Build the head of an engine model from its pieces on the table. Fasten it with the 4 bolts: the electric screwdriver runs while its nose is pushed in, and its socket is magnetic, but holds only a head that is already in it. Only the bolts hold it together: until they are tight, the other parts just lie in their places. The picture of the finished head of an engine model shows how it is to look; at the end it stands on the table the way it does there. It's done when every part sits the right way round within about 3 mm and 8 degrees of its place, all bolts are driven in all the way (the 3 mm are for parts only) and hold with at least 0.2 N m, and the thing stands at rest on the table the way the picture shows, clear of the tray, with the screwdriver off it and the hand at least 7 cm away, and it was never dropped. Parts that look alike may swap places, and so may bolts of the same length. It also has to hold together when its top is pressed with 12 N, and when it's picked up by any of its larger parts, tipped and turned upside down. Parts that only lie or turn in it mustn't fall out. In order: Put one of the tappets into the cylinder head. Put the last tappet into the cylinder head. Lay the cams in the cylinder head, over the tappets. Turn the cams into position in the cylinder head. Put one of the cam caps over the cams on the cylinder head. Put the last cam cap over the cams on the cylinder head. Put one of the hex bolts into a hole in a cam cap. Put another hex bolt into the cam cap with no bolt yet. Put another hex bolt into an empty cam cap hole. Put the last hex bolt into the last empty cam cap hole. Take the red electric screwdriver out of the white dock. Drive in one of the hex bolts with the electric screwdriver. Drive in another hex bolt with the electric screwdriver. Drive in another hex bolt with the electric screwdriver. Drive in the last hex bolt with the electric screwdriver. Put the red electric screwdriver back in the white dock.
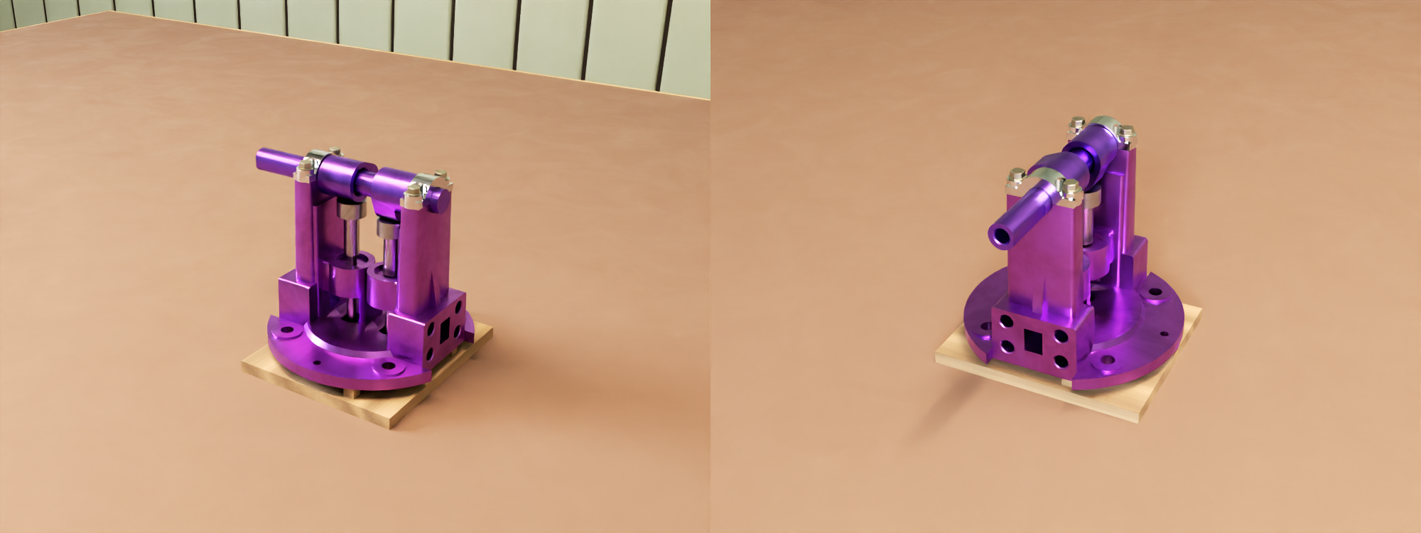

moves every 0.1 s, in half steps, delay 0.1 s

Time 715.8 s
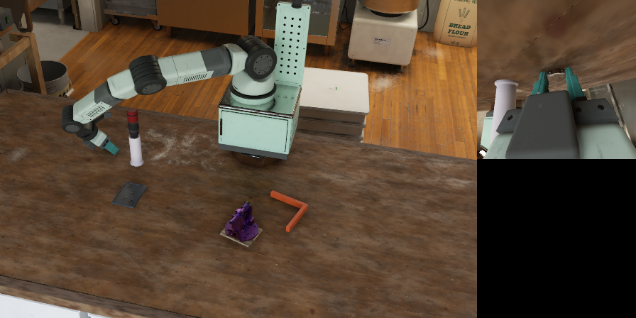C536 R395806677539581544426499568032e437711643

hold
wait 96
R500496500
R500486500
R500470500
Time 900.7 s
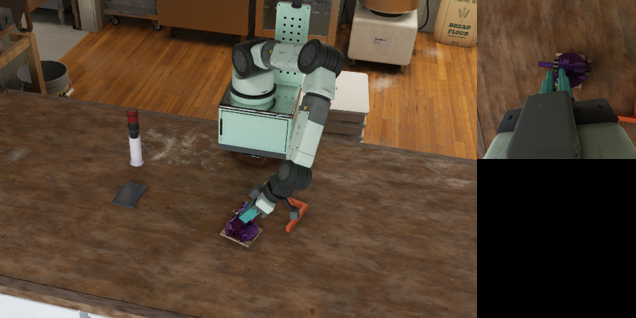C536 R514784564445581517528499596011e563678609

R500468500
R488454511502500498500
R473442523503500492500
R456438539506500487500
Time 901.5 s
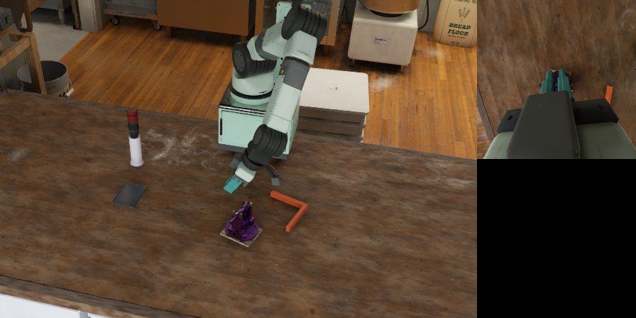C536 R499761577458588522528489595011e547653618

R431444559509500481506
R423448560507500481500
R423458560502500482507
R421468562500500482500
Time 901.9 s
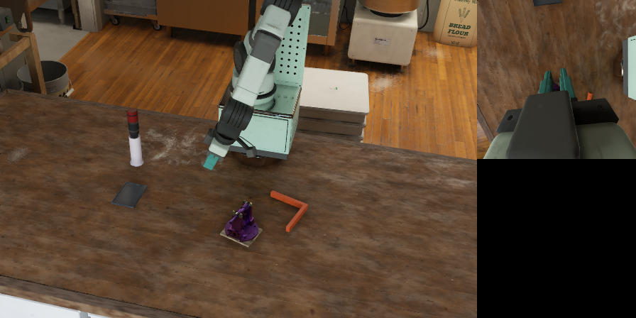C536 R483750590470592526525481595024e531641626

R421480562500498484511
R417488565498498484500
R417494565496498485512
R417500564494498485500
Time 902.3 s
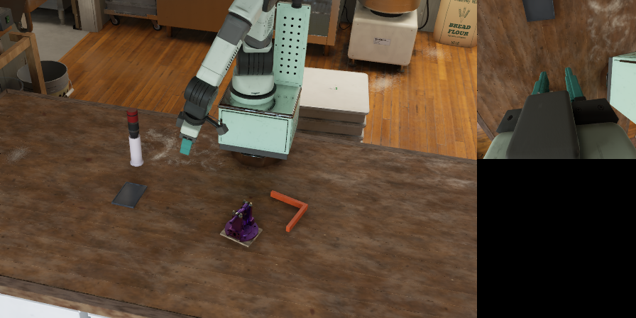C536 R465747603481595524522480596047e517635633

R419502562494496485506
R419498564494496485500
R424496567494496487500
R426496573491496489500
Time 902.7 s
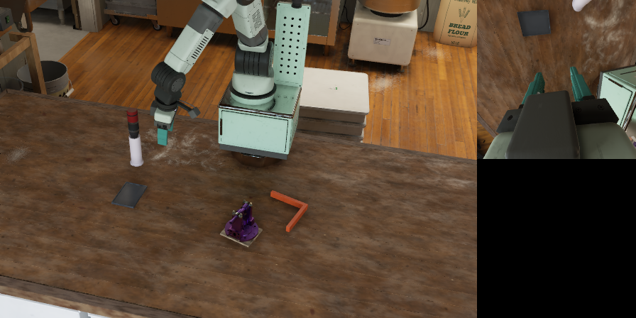C536 R448747617491598519517482597053e503634638

R431498578491496491504
R437502580491496493500
R438504585491496495500
R440508585488494496500
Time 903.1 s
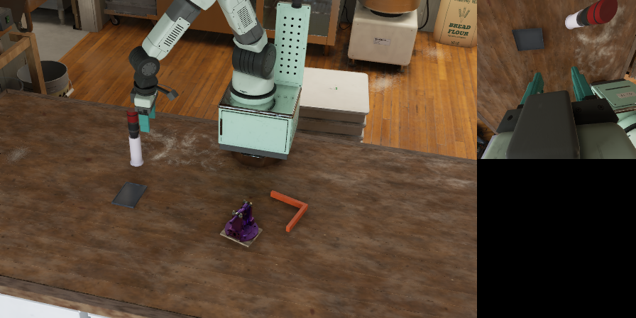C536 R434747634497599512513488598057e492633646

R442510589488494496500
R449508592488494498500
R457512583488494500500
R462530572490496501500
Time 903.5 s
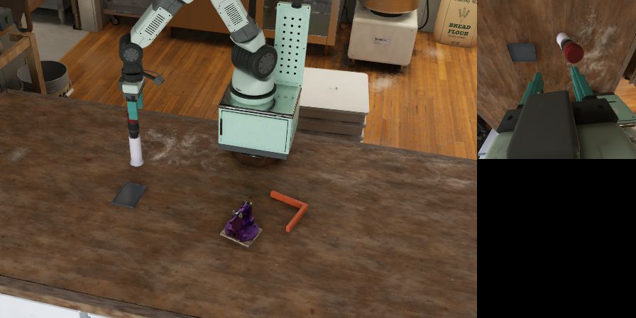C536 R423749653498600503509497600057e482634656

R471550549494498499500
R485564524498498500500
R493570507
R498566500
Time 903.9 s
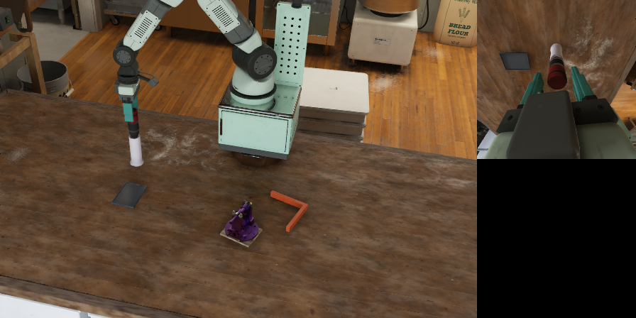C536 R419762660498600500507500600057e470640658

R500556500
R502546500
R504530501
R502516500
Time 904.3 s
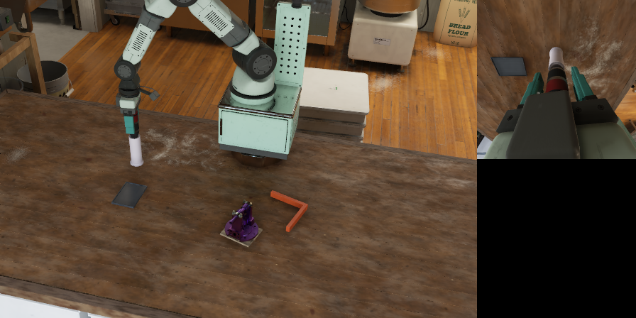C536 R419772660498600501507499600057e464645657

R502506500
hold
R500500500
hold
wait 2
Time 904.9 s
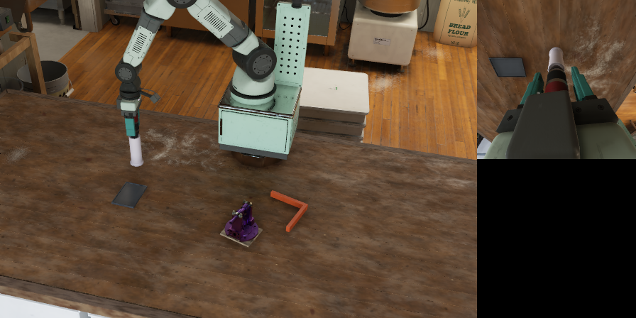C536 R419773660498600501507499600057e464645657

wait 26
R500500500500500500460
R500500500500500500460
R500500500500500500460
R500500500500500500461
hold
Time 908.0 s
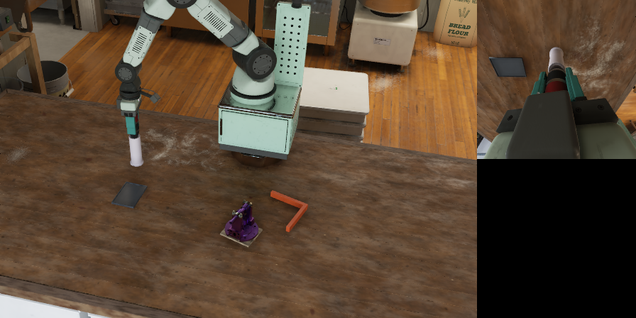C536 R419773660498600500507500600037e464645657

hold
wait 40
R500496502
R498486502
R497466504
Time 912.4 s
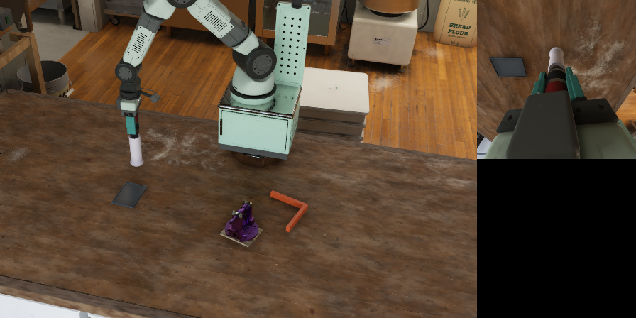C536 R419772660498600500507500600037e464645657

R498440502
R500420502
R500408500
R501406496
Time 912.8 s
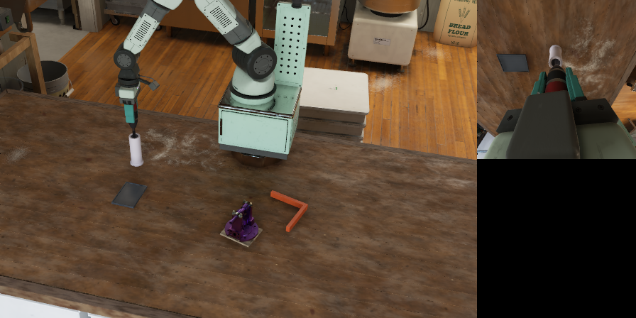C536 R419757660498600501507500600037e474637659

R501406494
R506418485
R524442453
R541466423
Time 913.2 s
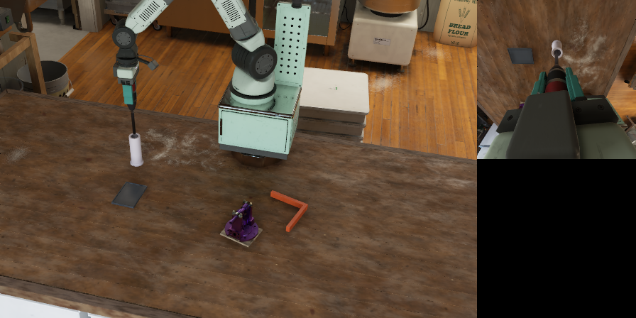C536 R421740655498600500507500600037e485630661

R548482410500498500500
R552488410
R556492411
R563494410
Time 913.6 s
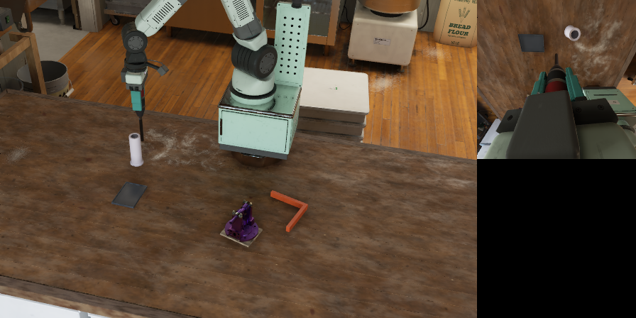C536 R432737636498600500506500600037e494628657

R568498412500498500500
R576500413
R580496418
R583494420
